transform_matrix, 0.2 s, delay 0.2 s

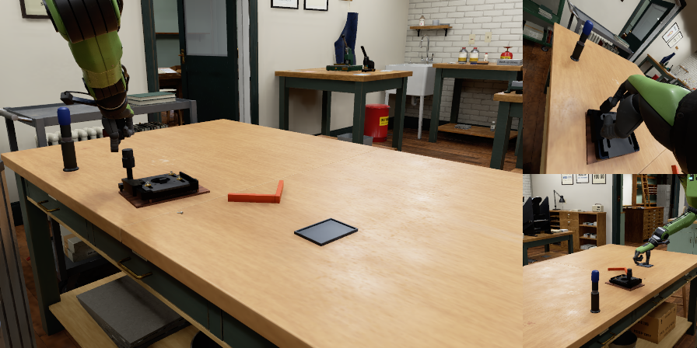R 267 -254 141, 17 0 -99, 99 0 17, 10, tips 18 30 107, 18 65 108, 6 43 74, -10 41 66. Base. Camera -819 -471 389, 95 -12 -29, -13 -99 -1
matrix: 0.001 0.986 0.169 0.267 1.000 -0.001 -0.001 -0.254 -0.001 0.169 -0.986 0.141; gripper: 0.010; thumb: 0.018 0.030 0.107; index: 0.018 0.065 0.108; middle: 0.006 0.043 0.074; ring: -0.010 0.041 0.066
base: 0.000 0.000 0.000

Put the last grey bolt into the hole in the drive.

matrix: 0.002 0.985 0.170 0.267 1.000 -0.002 -0.003 -0.254 -0.002 0.170 -0.985 0.141; gripper: 0.011; thumb: 0.017 0.026 0.106; index: 0.018 0.061 0.107; middle: 0.006 0.043 0.073; ring: -0.010 0.041 0.065
